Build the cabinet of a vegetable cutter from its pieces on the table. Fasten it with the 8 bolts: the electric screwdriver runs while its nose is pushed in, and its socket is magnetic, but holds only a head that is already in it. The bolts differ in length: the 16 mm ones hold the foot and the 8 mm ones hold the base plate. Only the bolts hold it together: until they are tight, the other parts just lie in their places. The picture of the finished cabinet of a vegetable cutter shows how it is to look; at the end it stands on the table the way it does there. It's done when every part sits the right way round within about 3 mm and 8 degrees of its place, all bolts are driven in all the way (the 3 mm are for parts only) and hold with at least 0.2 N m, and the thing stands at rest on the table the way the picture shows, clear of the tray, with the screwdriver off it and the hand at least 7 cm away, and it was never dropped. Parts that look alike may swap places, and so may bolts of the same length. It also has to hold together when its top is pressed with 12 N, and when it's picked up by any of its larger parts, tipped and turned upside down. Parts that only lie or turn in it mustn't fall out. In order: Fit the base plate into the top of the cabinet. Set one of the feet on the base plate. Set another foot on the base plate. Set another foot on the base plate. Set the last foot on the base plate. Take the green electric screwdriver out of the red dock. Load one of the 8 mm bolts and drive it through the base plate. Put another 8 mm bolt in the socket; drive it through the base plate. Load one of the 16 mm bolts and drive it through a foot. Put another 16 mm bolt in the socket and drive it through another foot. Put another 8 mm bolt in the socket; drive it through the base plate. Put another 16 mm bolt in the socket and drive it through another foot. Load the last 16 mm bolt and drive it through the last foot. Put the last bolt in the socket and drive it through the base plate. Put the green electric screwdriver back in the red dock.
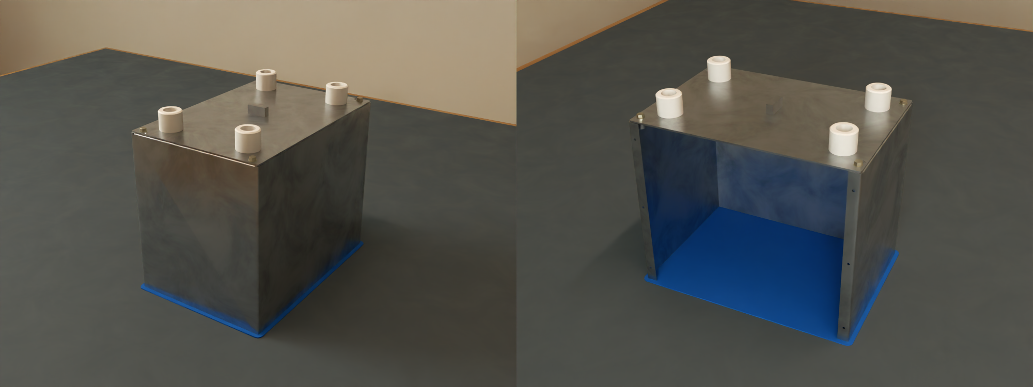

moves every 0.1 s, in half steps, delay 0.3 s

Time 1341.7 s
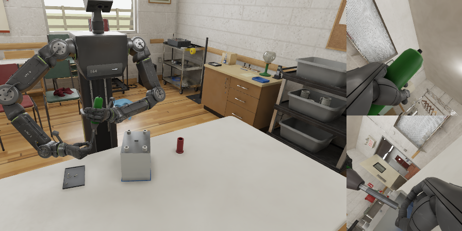C526 R415655478581495559559501419000t516534590i516545591m505538553r491536547l482535542e323604492 L413610481416465459449525582000t514455602i517435605m504462604r490450602l477449591e484626573

hold
hold
hold
hold
Lm501511495
hold
hold
Lm501512494
hold
hold
hold
Rt500505497
hold
hold
hold
hold
hold
Lt500475486
hold
hold
Lm501512493
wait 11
Lt499474485
Lm501511495
hold
hold
Lm501512494
hold
hold
Rt500505496
R500500503t500503498i501498499
Rt500501500i500499500
Rt500499500i500501500
Rt500498500i499502500
Rt500497500i499503500
Rt500495500i499505500m500500502r500500501l500499502 Lt500475486
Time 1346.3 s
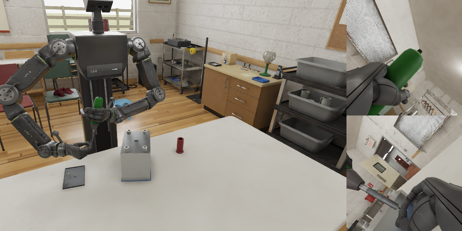C526 R415655478581495559559501419000t515534590i516545591m505538553r491536547l482535542e323604492 L413610481416464459449525582000t514455602i517435605m504461605r490450602l477449591e484626573

Ri499505500m500500505r500499503
Rt499497500r501497504l500498505
Rm500500505r500499505l500500503
Rl500500502 Lm501512493
Rr500500503l501500501
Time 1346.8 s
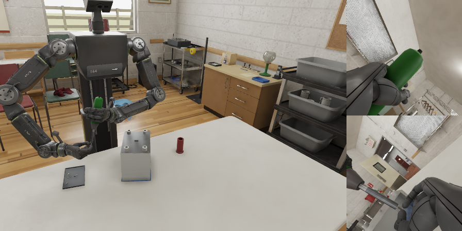C526 R415655478581495559559501419001t515530590i515550591m506538555r491535548l482534544e323604492 L413610481416464459449525582000t514455602i517435605m504461605r490450602l477449591e484626573

Rt500499500m500500502r500500502l500500501
Rr500500502l500500501
R499500501r500500502l500500501
R493502499m500500501l500500501
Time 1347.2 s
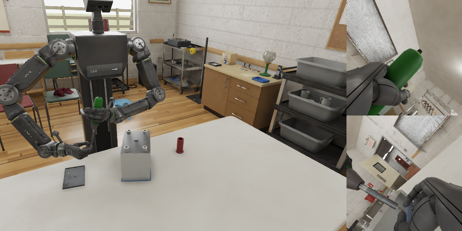C526 R415655478581495559559501419004t514528590i515552591m506538560r491534553l482534547e323604492 L413610481416464459449525582000t514455602i517435605m504462604r490450602l477449591e484626573

R486508492499500501500 L500496503
R477510486496500504500l501500501 L501490504
R473512482492500511500m500499501l501499502 L504478507499500499500
R472510483487500518500l501500501 L513466507500498497500
R476508487482500527500l500500501 L524452507501494496500
